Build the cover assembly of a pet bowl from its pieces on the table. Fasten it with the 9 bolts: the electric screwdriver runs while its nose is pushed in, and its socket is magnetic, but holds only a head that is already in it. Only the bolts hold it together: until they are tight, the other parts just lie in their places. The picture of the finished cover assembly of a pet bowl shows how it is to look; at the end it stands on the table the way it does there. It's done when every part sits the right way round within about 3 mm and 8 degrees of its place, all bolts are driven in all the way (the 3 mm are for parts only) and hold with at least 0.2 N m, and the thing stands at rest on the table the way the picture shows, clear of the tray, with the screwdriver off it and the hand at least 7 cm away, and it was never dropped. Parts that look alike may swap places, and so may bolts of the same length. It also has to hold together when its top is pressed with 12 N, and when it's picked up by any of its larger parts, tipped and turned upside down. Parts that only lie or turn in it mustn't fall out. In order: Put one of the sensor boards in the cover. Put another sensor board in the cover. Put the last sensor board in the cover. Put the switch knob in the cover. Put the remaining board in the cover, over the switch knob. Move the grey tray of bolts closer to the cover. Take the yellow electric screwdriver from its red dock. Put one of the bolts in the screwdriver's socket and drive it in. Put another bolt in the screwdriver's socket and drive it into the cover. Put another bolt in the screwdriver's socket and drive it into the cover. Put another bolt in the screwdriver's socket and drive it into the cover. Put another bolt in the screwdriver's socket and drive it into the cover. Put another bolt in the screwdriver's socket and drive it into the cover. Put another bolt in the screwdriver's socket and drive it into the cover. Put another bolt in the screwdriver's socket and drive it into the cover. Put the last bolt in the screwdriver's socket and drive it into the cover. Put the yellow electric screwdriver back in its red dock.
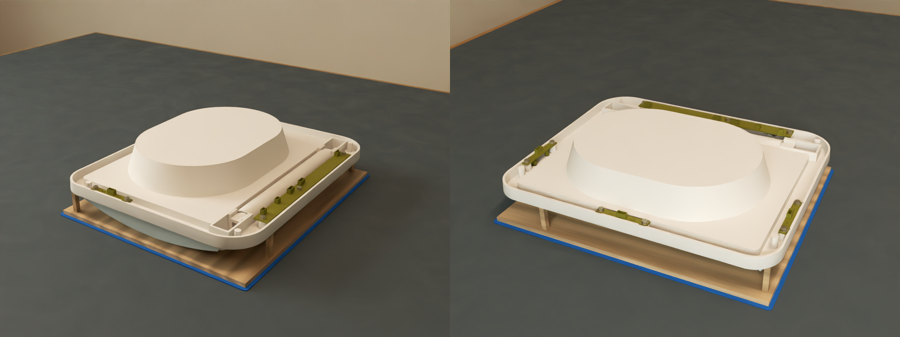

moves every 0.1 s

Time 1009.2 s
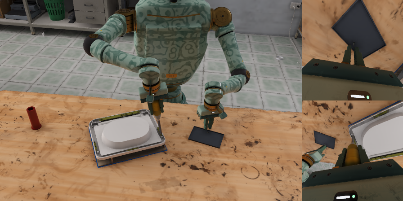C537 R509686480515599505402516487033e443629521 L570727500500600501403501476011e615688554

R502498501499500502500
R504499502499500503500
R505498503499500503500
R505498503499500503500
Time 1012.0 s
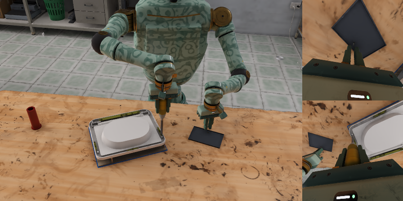C537 R515687482500600500401500487033e453625519 L570727500500600501403500476011e615688554

R499499500
hold
R500499500
hold
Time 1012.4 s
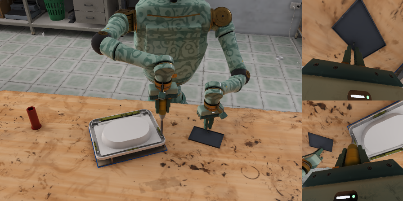C537 R515687482500600500401500487033e453625519 L570727500500600501403500476011e615688554

R501499500
hold
R500499501
hold
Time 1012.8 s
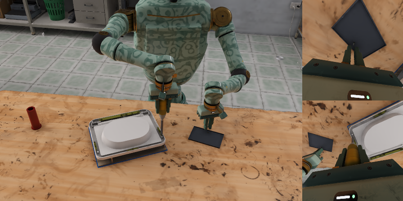C537 R515687482500600500401500486033e453625519 L570727500500600501403500476011e615688554

hold
R499500501
hold
hold
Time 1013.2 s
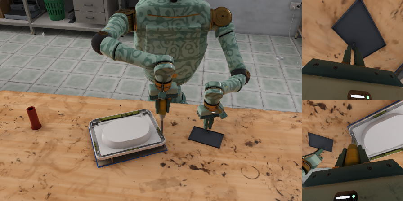C537 R515687482500600500401500487033e453625519 L570727500500600501403500476011e615688554

R500500500
hold
hold
R500499501
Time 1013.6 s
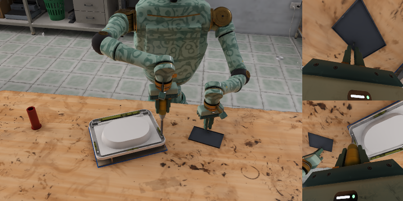C537 R515687482500600500401500486033e453625519 L570727500500600501403500476011e615688554

hold
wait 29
R500500500
R500501500
R500502501
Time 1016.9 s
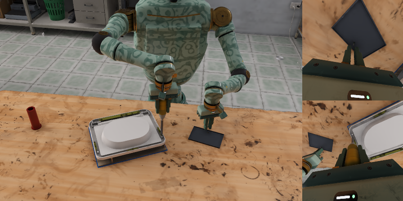C537 R515687482500600500401500486033e453625519 L570727500500600501403500476011e615688554

R500504501
R500504500
R500504500
hold
